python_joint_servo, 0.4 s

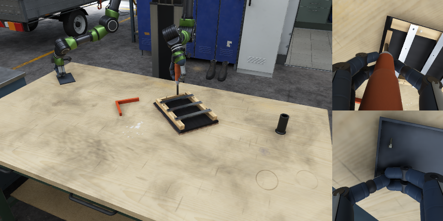R joints 26 19 65 -43 -78 -82, 518 -524 3, 11 -9 -99, 41 91 -3, 0, tips 0 -5 128, 12 5 129, -12 4 130. L joints 6 4 108 -30 -85 -132, 516 315 140, 2 -1 -100, 54 84 0, 19, tips 0 16 144, 12 -22 146, -12 -18 145. Torso joints 658. Base. Camera 1759 776 764, -78 -33 -53, -39 92 0
right.servo_j([0.458, 0.330, 1.128, -0.750, -1.353, -1.430])
right.gripper.move(0.000)
right.move_thumb(0.000, -0.005, 0.128)
right.move_index(0.012, 0.005, 0.129)
right.move_middle(-0.012, 0.004, 0.130)
left.servo_j([0.097, 0.070, 1.888, -0.521, -1.476, -2.309])
left.gripper.move(0.019)
left.move_thumb(0.000, 0.016, 0.144)
left.move_index(0.012, -0.022, 0.146)
left.move_middle(-0.012, -0.018, 0.145)
torso.move(0.658)
base.move(0.000, 0.000, 0.000)

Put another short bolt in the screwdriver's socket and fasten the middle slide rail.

right.servo_j([0.457, 0.331, 1.125, -0.751, -1.353, -1.428])
right.move_thumb(0.000, -0.001, 0.126)
right.move_index(0.012, 0.002, 0.128)
right.move_middle(-0.012, 0.001, 0.129)
left.servo_j([0.097, 0.060, 1.863, -0.519, -1.452, -2.294])
left.gripper.move(0.004)
left.move_thumb(0.000, -0.004, 0.135)
left.move_index(0.012, -0.003, 0.140)
left.move_middle(-0.012, -0.003, 0.140)
torso.move(0.657)
